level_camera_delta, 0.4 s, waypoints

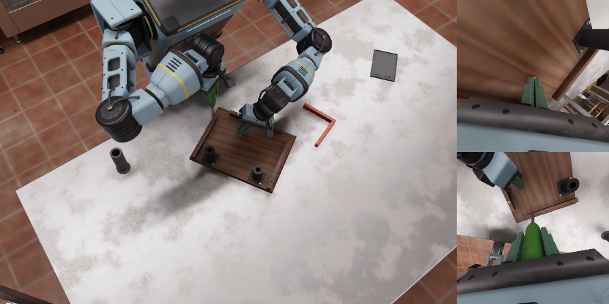R -47 1014 770, 2 100 0, -51 1 -86, 33. L 57 1171 734, -49 87 -2, -87 -49 -1, 2. Base. Camera 1961, 1 88 48, 100 -1 0

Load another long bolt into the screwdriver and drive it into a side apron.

R499499499499500496467 L499520502502500499499 B500500500
